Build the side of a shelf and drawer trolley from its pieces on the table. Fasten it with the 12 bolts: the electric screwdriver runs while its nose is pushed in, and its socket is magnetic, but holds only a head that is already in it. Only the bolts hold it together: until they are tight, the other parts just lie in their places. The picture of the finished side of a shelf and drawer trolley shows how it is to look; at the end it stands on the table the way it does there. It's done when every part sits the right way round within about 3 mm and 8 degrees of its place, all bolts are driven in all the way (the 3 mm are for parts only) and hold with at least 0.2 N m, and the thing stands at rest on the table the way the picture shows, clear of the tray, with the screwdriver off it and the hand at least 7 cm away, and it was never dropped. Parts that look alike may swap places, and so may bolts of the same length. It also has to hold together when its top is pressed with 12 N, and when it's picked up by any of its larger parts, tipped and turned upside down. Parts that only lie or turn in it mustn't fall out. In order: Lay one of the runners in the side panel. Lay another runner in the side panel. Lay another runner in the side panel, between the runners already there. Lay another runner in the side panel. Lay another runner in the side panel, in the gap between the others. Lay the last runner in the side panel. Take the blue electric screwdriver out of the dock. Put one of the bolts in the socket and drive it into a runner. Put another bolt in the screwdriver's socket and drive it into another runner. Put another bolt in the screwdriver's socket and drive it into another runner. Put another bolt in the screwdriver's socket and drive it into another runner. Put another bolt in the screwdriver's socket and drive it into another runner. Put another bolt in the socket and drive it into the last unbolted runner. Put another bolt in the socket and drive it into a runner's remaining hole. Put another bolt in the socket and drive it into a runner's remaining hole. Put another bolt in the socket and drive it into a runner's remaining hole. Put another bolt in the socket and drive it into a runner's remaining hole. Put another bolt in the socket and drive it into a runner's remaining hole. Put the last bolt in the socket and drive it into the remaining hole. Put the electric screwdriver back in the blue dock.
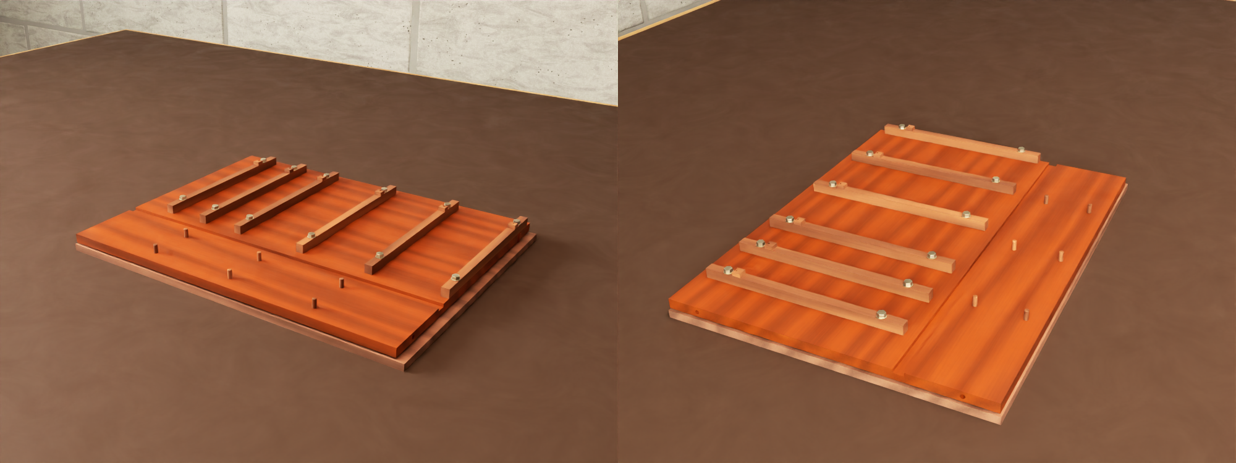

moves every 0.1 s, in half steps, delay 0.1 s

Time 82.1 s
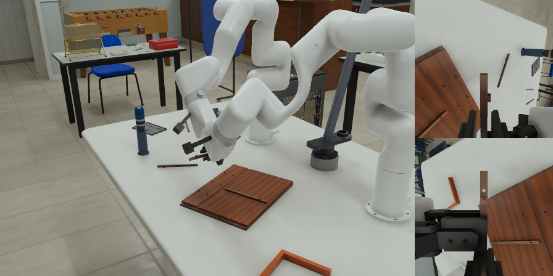C523 R503626534534570438467571562006e546531638 L497626526467571562466430562021e608533504

hold
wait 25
L505488490
L513470475500500500534
L529460451500496497500
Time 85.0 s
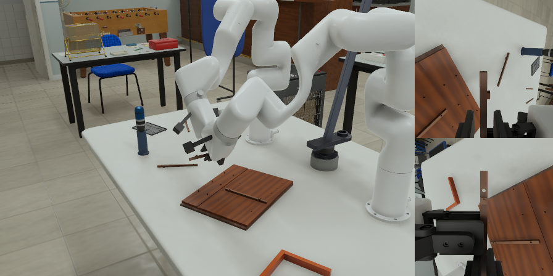C523 R503626534534570437467571562006e546531638 L498623523467571562466430562022e611532504

L548466439501492489500
R505506503501492510500 L561480427501484483500
R515512508502480520500 L568498426500480479500
R529520512502466533500 L574510427500478476500
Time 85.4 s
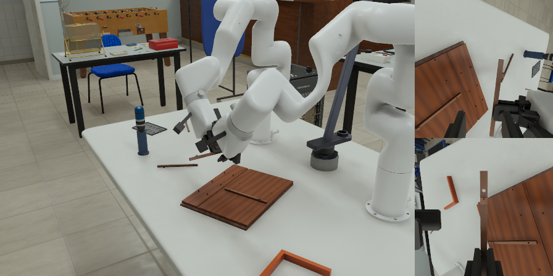C523 R504627534533572439461569561006e546531638 L508619511468574560455433559045e618530505

R534526518501458544500 L568508429500476476500
R540528521503450548500 L567510428500476476500
R540526521504446547500 L567512428500476476500
R538524522506444543500 L567510431500476476500
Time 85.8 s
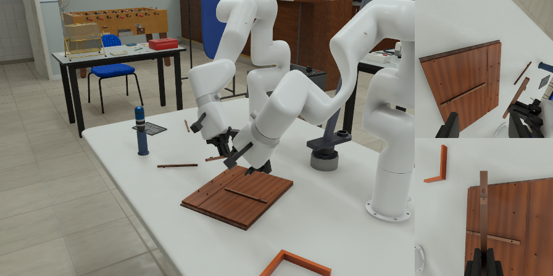C523 R512633538526584452421547539006e547530643 L524621494471579554433444548056e629529506

R540526524507442542500 L567508431499474477500
R541526522509440540500 L568510429499472477500
R541528522510440536500 L567514433499474477500
R540526521511438533500 L570514431499474477500
